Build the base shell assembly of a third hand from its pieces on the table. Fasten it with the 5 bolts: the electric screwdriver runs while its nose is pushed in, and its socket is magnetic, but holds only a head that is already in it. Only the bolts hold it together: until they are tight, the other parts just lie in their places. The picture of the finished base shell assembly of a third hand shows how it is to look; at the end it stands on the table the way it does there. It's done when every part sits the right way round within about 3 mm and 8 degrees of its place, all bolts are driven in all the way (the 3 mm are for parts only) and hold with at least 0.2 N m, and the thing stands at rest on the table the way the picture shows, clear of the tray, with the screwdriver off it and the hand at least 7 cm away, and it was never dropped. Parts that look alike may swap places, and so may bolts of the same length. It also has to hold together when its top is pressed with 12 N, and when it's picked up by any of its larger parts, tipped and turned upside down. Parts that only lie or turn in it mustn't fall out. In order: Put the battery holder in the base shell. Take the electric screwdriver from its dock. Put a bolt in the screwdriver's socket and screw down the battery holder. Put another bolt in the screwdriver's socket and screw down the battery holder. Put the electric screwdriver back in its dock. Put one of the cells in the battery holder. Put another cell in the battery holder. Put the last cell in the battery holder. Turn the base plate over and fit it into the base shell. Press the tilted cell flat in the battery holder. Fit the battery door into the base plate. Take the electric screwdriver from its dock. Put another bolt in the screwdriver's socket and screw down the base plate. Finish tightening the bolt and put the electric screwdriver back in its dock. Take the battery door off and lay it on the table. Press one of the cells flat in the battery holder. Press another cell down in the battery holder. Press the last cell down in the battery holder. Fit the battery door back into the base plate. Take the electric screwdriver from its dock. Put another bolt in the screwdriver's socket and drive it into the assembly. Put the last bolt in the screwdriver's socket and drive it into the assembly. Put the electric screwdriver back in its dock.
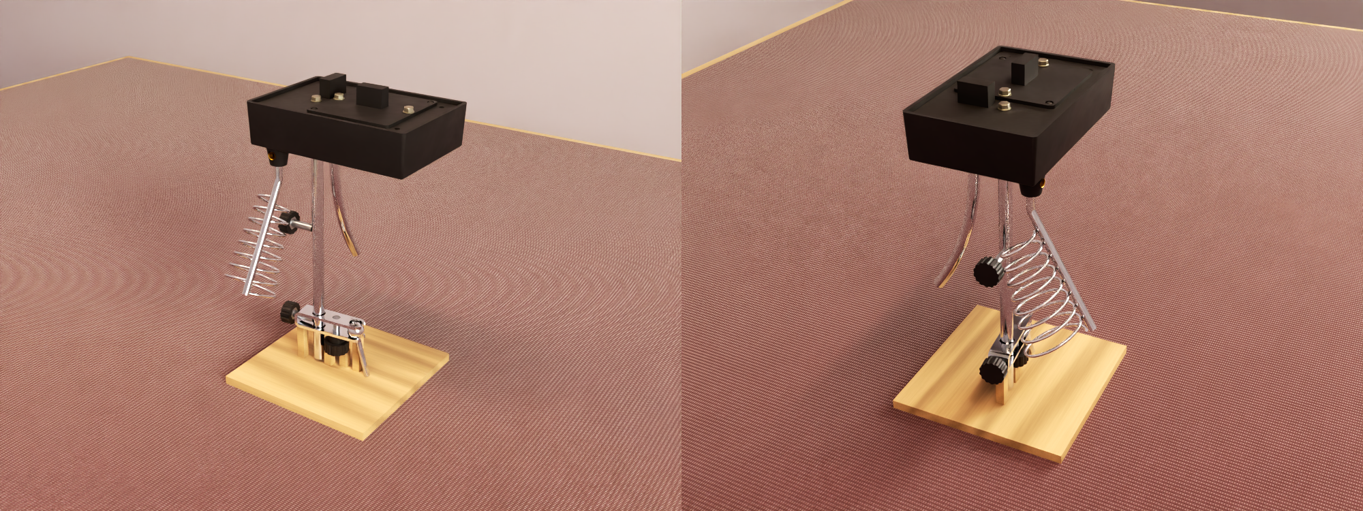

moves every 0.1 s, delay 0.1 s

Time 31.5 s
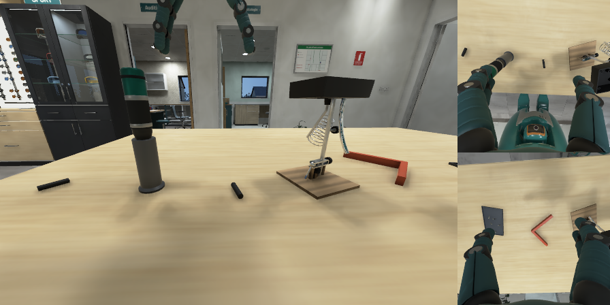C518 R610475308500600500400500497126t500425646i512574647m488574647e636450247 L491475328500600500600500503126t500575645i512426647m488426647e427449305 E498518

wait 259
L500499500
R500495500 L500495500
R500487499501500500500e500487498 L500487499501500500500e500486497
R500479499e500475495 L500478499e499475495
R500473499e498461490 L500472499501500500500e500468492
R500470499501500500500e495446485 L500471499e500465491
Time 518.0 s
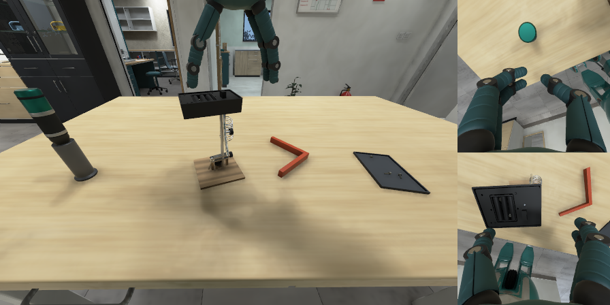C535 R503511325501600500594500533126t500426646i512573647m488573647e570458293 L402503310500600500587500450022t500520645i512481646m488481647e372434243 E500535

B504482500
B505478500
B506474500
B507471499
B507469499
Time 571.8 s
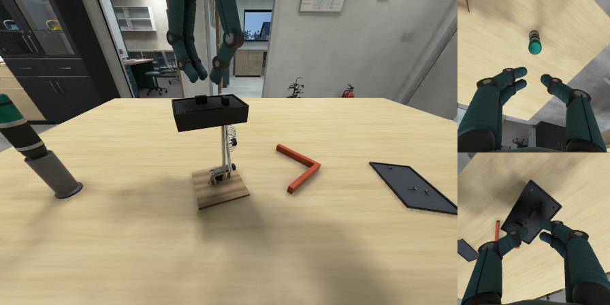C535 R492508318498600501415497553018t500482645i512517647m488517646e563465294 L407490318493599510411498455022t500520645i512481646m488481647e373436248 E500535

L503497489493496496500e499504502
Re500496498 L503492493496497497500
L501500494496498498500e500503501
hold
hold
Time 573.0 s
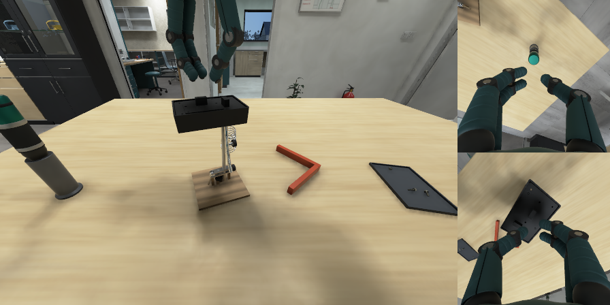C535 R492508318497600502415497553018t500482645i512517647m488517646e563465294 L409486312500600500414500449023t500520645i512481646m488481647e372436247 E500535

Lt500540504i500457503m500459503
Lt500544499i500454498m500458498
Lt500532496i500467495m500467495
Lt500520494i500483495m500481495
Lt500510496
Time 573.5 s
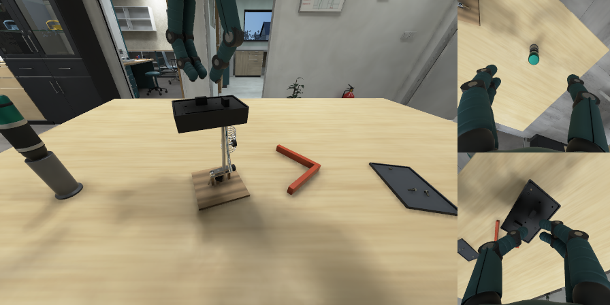C535 R492508318497600502415497553018t500482645i512517647m488517646e563465294 L409486312500600500414500449121t500569648i512430648m488432648e373436247 E500535

hold
Lt500501500
hold
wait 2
Lt500498500i500502500m500502500
R506496499 L500507500t500490500i500511500m500510500
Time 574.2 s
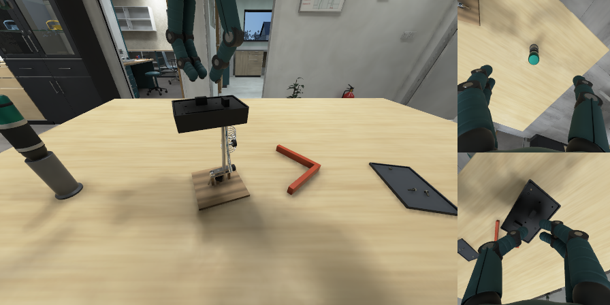C535 R492508318497600502415497553018t500482645i512517647m488517646e563465294 L409486312500600500414500449126t500575646i512426646m488426647e373436247 E500535

R513490499e513490498 L500517500t500488500i500512500m500512500
R526490498e527484496 L499527499t500490500i500512500m500511500
R539494496 L499534499500501500500t500492500i500511500m500511500
R547500495499500499500 L499535499t500494500i500512500m500511500
R547500495 L499527500t500494499i500512500m500511500
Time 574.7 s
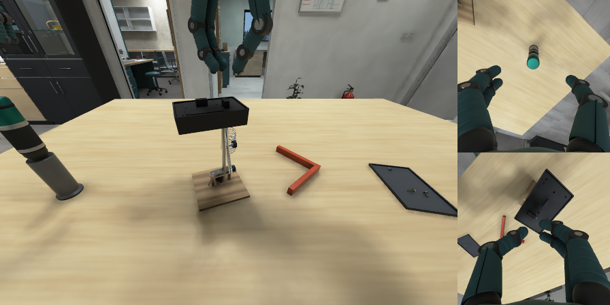C535 R503505317497600502415497553018t500482645i512517647m488517646e574461292 L409498312500600500413500450104t500562646i512441647m488441647e372439247 E500535

R547499496 L499516500t500494499i500512500m500511500
R548500495e542498484 Lt500493499i500512500m500511500
R549501495499500499500 Lt500492500i500512500m500512500
R549503496 Lt500491500i500511500m500512500
R549503497499500499500 Lt500491500i500505500m500505500
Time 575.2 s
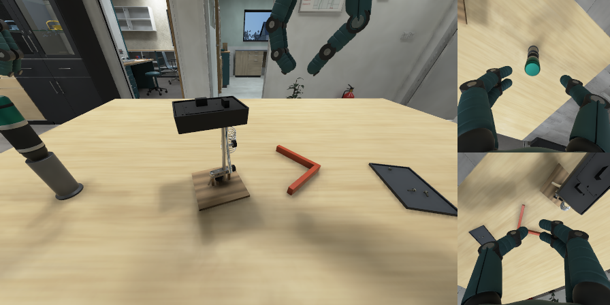C535 R529505314498600502415498553018t500482645i512517647m488517646e597461284 L408505312500600500413500450076t500552645i512459647m488458647e371441247 E500535

R550501496 Lt500491500i500504500m500505500
R549500495 Lt500491500m500504500
R548500494499500499500 Lt500499500m500502500
R541500495 Lt500492499i500509499m500508499
R530500497 Lt500482497i500515497m500516497
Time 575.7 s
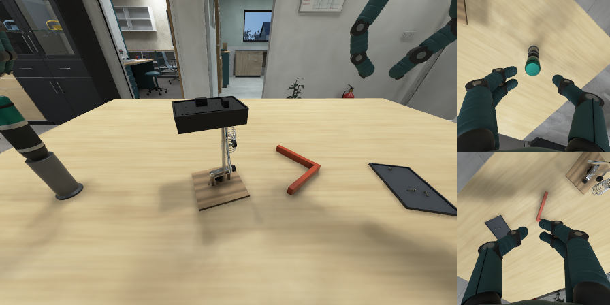C535 R556505311499600500415499553018t500482645i512517647m488517646e617460269 L408505312500600500413500450057t500540646i512466647m488466647e371441247 E500535

R517500499 Lt500476494i500518495m500519495
Lt500500501i500494501m500495501
hold
Li500487503
R500500500
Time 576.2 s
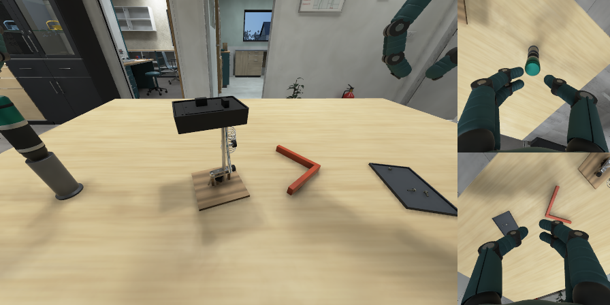C535 R565505310500600500415500553018t500482645i512517647m488517646e622460264 L408505312500600500413500450032t500525643i512476645m488476645e371441247 E500535

Lm500498500
hold
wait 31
L501504501499500500500
L502513502498500499500
R500500500 L502522502
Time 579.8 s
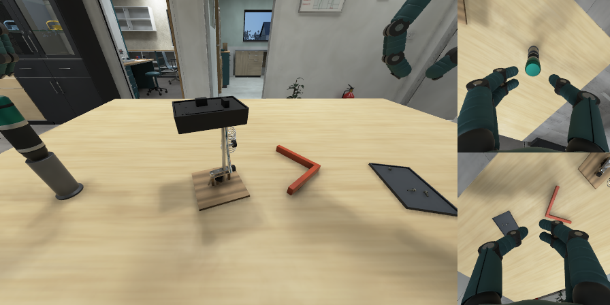C535 R565505310500600500415500553018t500482645i512517647m488517646e622460264 L409506312500600499413499450050t500534646i512467647m488467647e371442248 E500535

L500527501
L500529499
L500531499500500500500
L500532500
L500532500
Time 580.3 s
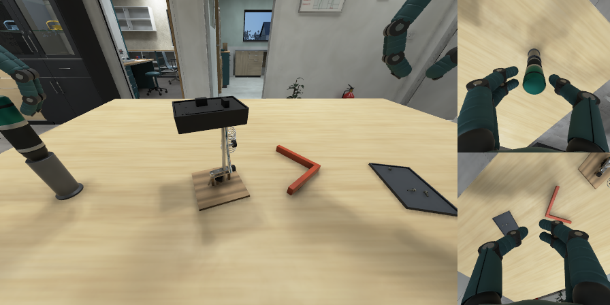C535 R565505310500600500415500553018t500482645i512517647m488517646e622459264 L409522312500600498413499450050t500534646i512467647m488467647e371446250 E500535

L500530500
L499527500
L499521499e502504504
L500511499
hold
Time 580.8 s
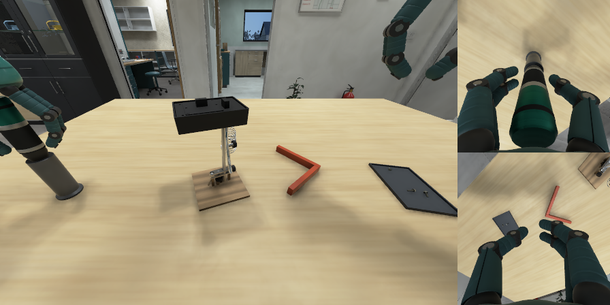C535 R565505310500600500415500553018t500482645i512517647m488517646e622460263 L409536312500600498413499450050t500534646i512467647m488467647e372452253 E500535

hold
hold
hold
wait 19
L499502499
L498505497499500500500
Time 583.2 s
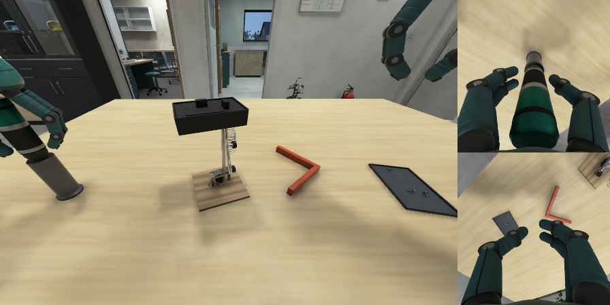C535 R565506310500600500415500553018t500482645i512517647m488517646e622460263 L409537312500600498413500450050t500534646i512467647m488467647e372452253 E500535

L498506497
L500505499
L501504500
L501503500
L500503500
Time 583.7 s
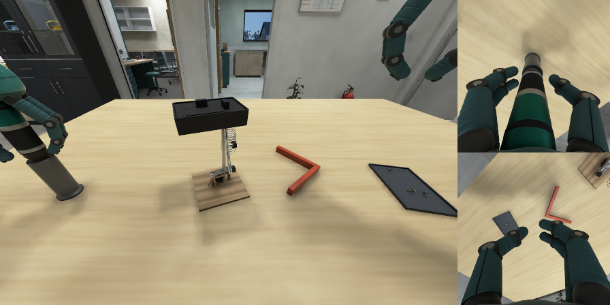C535 R565506310500600500415500553018t500482645i512517647m488517646e622460263 L408539311500600497413499450050t500534646i512467647m488467647e372453253 E500535

Lt500497500i500503500m500503500
Lt500495500i500505500m500505500
Lt500495500i500505500m500505500
Lt500494500i500505500m500506500
Lt500498500i500502500m500502500
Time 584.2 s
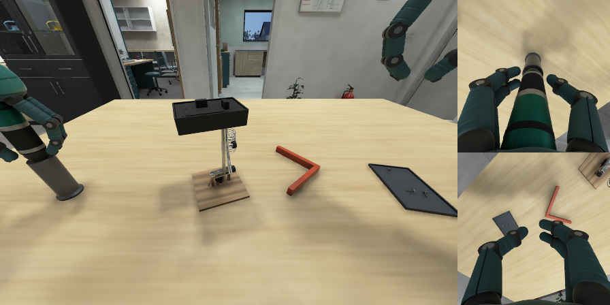C535 R565506310500600500415500553018t500482645i512517647m488517646e622460263 L408539311501600498413499450041t500529646i512472647m488471647e372453254 E500535

Lt500494499i500505499m500505499
Lt500487496i500510497m500510497
Lt500483494i500513496m500513496
Lt500486495i500511497m500511497
Lt500480492i500515496m500515495
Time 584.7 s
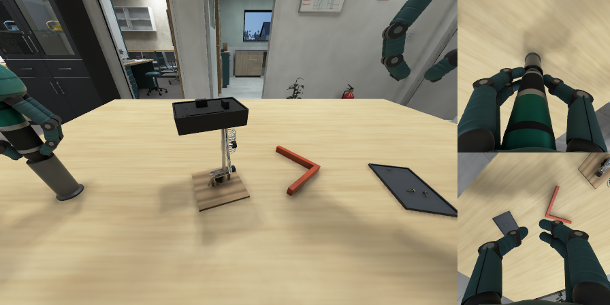C535 R565506310500600500415500553018t500482645i512517647m488517646e622460263 L408539311500600498413499450025t500521644i512479645m488479645e372453254 E500535

Lt500476489i500518494m500519494
Li500518494
Lt500475488i500519493m500520493
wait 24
L501496500
L501485501
L501472501
L500463500i500519493
L499462499
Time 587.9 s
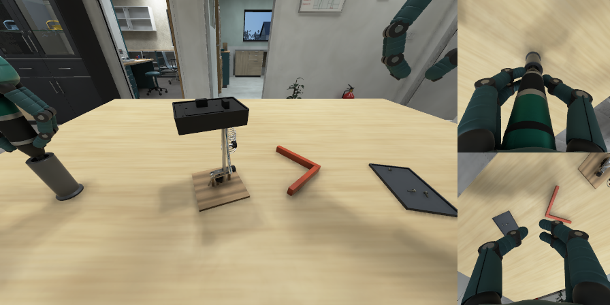C535 R565506310500600500415500553018t500482645i512517647m488517646e622460263 L409533311501600497413499450024t500520644i512480645m488479646e372451252 E500535

L499463501
L499461502
L500457502
L500453501501500500500
L499452499
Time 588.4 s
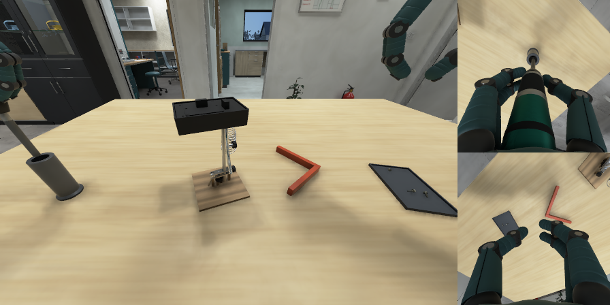C535 R565506310500600500415500553018t500482645i512517647m488517646e622460263 L408512312501600498413499450024t500520644i512480645m488479646e371444249 E500535

L499452499501500500500e503485496
L500452501
L502457502
L502469501500500501500t500475489
L501479500
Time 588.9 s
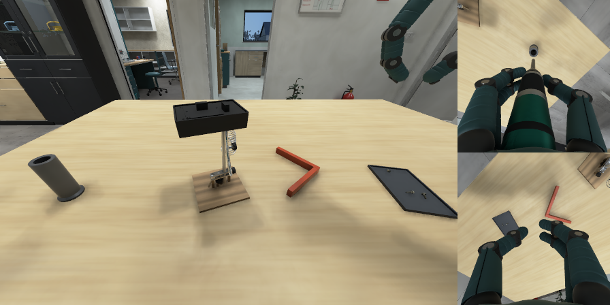C535 R565507310500600500415500553018t500482645i512517647m488517646e622460263 L408487312501600499413500450024t500520644i512480645m488479646e372439247 E500535

L501490499
hold
Lm500521492
hold
hold
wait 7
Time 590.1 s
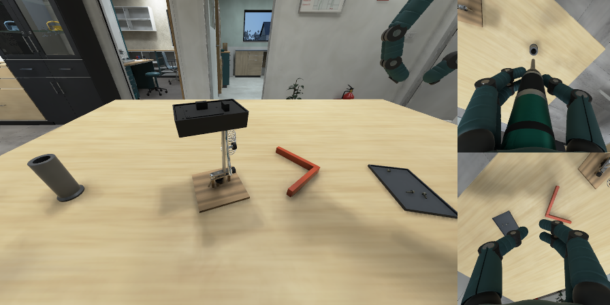C535 R565507310500600500415500553018t500482645i512517647m488517646e622460263 L408482312500600500413500450024t500520644i512480646m488479646e373437247 E500535

hold
hold
hold
hold
hold
hold
hold
hold
L500499500
hold
hold
hold
L500499500
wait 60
B500499500
B500493500
B500485500
B499478500
B499476500
B499478500
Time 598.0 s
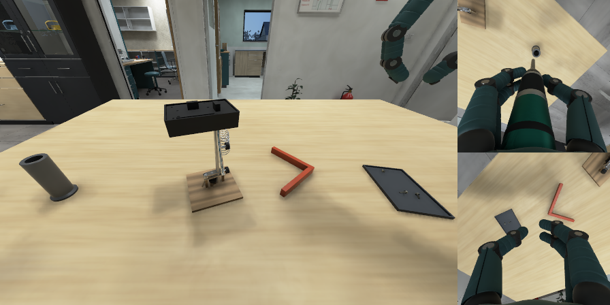C535 R565507310500600500415500553018t500482645i512517647m488517646e622460263 L408482312500600500413500450024t500520644i512480646m488479646e374437247 E500535

B499485500
Lt500476489 B500493500
hold
hold
hold
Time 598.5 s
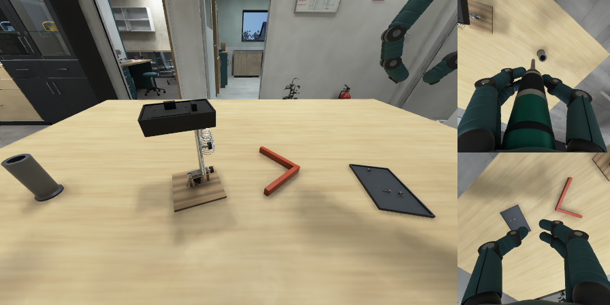C535 R565507310500600500415500553018t500482645i512517647m488517646e621460263 L408482312500600500413500450024t500520644i512480646m488479646e373437248 E500535

hold
hold
hold
hold
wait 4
Rt500496502i500504502m500504502
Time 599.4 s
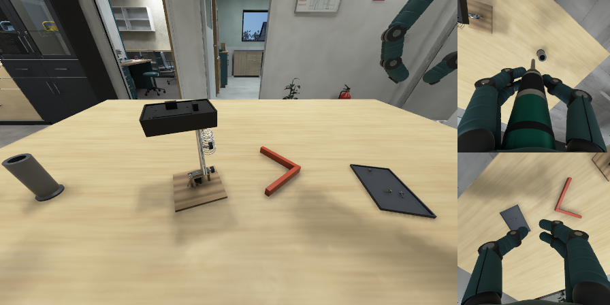C535 R565507310500600500415500553018t500482645i512517647m488517646e622460263 L408482312500600500413500450024t500520644i512480646m488479646e373437248 E500535

Rt500481506i500519505m500518505
Rt500465505i500536504m500539504
Rt500451499i500544500m500545500
Ri500540496m500541496
Rt500477495i500527495m500525495
Rt500488496
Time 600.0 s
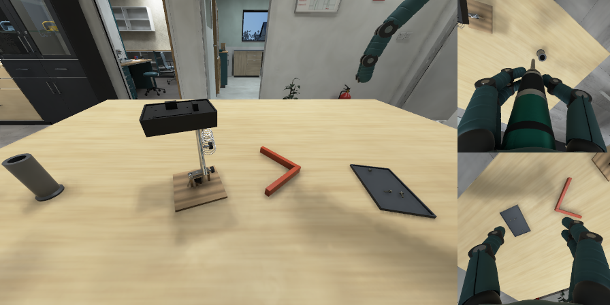C535 R565507310500600500415500553108t500436649i512560650m488562650e622460263 L408482312500600500413500450024t500520644i512480646m488479646e373437248 E500535

Ri500505498
hold
Rt500499500
hold
hold
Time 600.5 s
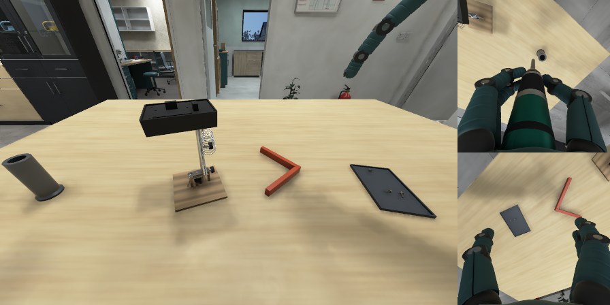C535 R565507310500600500415500553126t500424645i512574647m488574647e622460263 L408482312500600500413500450024t500520644i512480646m488479646e373437248 E500535

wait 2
R501501500500499500500t500504500i500497500m500497500 L501499500
R505510500500494500500t500512500i500488500m500488500 L510497500
R510521501500487500500 L521495501
R516531502500480500500t500510499i500489499m500490499 L533492502
R521539502500475500500t500507499i500490499m500490499 L542491502
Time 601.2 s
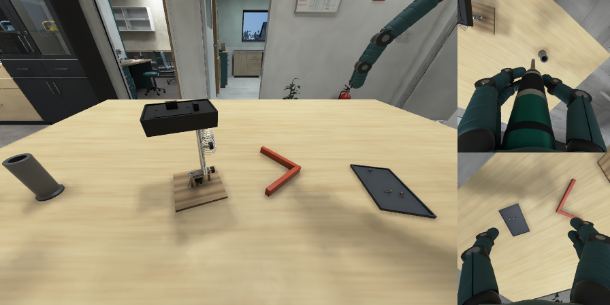C535 R567511310500600500410500544113t500434646i512564647m488564647e623462262 L413481312500600500413500450024t500520644i512480646m488479646e375437250 E500535

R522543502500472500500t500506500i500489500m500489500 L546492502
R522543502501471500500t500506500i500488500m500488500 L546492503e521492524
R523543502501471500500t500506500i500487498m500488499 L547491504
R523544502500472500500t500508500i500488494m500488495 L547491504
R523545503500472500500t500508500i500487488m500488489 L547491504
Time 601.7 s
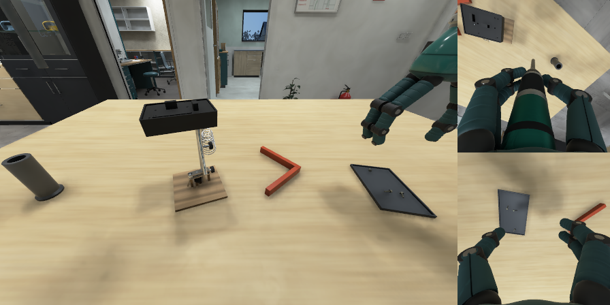C535 R579534312500600500400500494087t500444646i512548646m488548646e628470255 L437477314500600500413500450024t500520644i512480646m488479646e385433263 E500535

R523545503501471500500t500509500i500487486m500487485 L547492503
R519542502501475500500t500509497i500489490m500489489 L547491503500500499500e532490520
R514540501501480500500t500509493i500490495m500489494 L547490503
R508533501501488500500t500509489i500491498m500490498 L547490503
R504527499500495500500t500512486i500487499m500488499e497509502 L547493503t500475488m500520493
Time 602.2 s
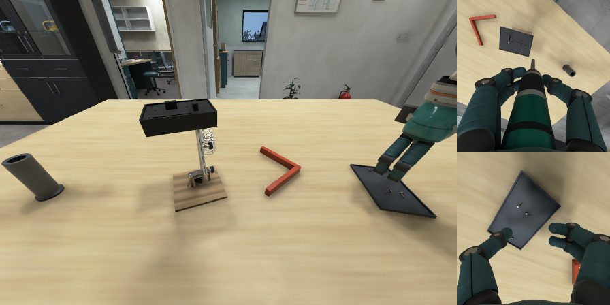C535 R589558313500600500414500448054t500457643i512528631m488529631e628479252 L463472315500600500413500450023t500520644i512480645m488479646e402429275 E500535

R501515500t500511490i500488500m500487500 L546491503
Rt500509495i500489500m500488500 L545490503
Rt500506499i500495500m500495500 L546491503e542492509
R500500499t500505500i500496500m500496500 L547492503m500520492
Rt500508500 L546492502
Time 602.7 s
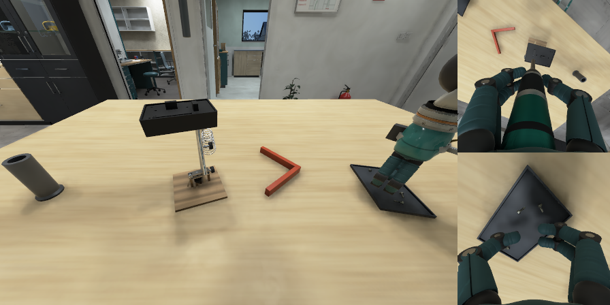C535 R590565313500600499417500445024t500472630i512513631m488513631e627482253 L489468317500600499413500450023t500520644i512480646m488479646e425426283 E500535

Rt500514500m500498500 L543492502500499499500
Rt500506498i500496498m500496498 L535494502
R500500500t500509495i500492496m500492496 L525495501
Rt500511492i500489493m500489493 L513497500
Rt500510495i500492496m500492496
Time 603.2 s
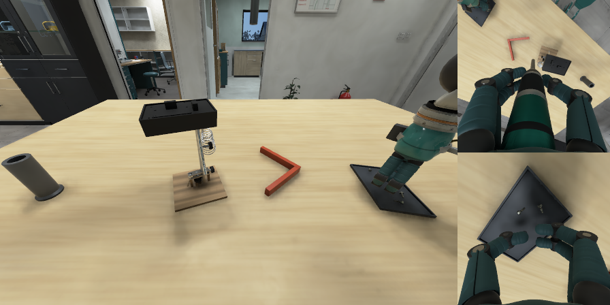C535 R590565313500600500417500445010t500484629i512510630m488510630e627482253 L508465318501600499414500449023t500520644i512480645m488479646e446425284 E500535

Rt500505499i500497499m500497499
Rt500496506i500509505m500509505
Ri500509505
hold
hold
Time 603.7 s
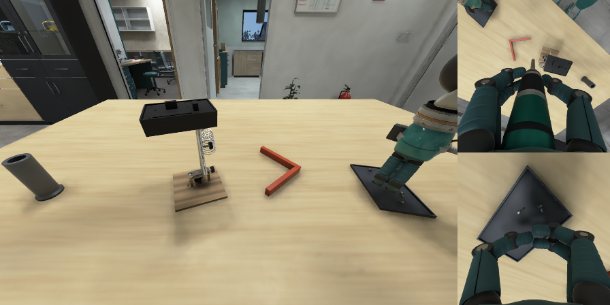C535 R590565313500600500417500445001t500489628i512508629m488508629e627482253 L511464318501600499414500449023t500520644i512480645m488479646e447425284 E500535

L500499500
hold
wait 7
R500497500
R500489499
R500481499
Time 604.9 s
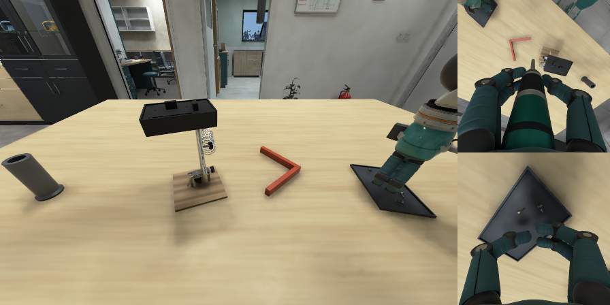C535 R590564313500600500417500445006t500488629i512511631m488511630e627481253 L511464318501600499414500449023t500520644i512480645m488479646e447425284 E500535

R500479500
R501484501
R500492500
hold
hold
